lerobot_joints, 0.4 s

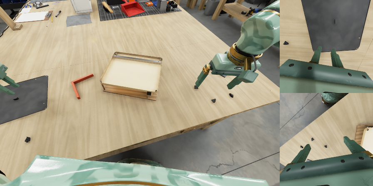R joints 106 57 -92 118 -122 111 -156, 448 -253 952, 0 0 -100, 0 100 0, 110. L joints 113 89 -112 83 121 -96 124, 402 613 876, 0 0 -100, 98 19 0, 32. Torso joints 258. Base. Camera 170 7 1279, 54 5 -84, 9 -100 0
{"right_j1.pos": 106.5, "right_j2.pos": 57.5, "right_j3.pos": -91.8, "right_j4.pos": 118.0, "right_j5.pos": -122.3, "right_j6.pos": 111.2, "right_j7.pos": -155.5, "right_grip.pos": 100, "left_j1.pos": 113.0, "left_j2.pos": 89.0, "left_j3.pos": -111.7, "left_j4.pos": 83.0, "left_j5.pos": 120.8, "left_j6.pos": -96.3, "left_j7.pos": 124.1, "left_grip.pos": 29, "t1.pos": 258.1, "forward.pos": 0.0, "left.pos": 0.0, "turn_left.pos": 0.0}

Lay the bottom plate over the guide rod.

{"right_j1.pos": 106.7, "right_j2.pos": 57.5, "right_j3.pos": -91.7, "right_j4.pos": 118.1, "right_j5.pos": -122.2, "right_j6.pos": 111.4, "right_j7.pos": -155.6, "right_grip.pos": 100, "left_j1.pos": 113.5, "left_j2.pos": 81.9, "left_j3.pos": -119.7, "left_j4.pos": 58.6, "left_j5.pos": 127.4, "left_j6.pos": -90.8, "left_j7.pos": 118.2, "left_grip.pos": 29, "t1.pos": 257.0, "forward.pos": 0.0, "left.pos": 0.0, "turn_left.pos": 0.0}
